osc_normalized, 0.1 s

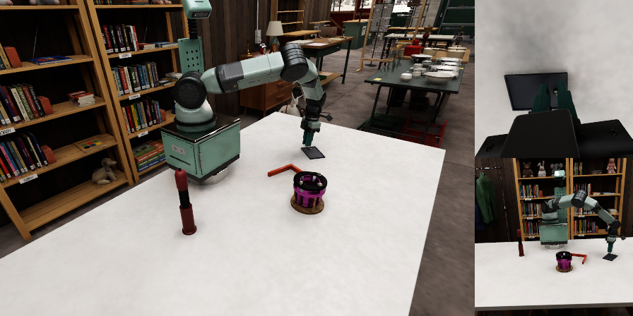R 259 450 45, -5 -8 -100, -83 55 0, 15. Camera 724 -660 628, -55 67 -50, 78 63 -3

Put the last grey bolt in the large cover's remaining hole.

[0.000, 0.000, -0.009, 0.000, 0.000, 0.021, 0.68]
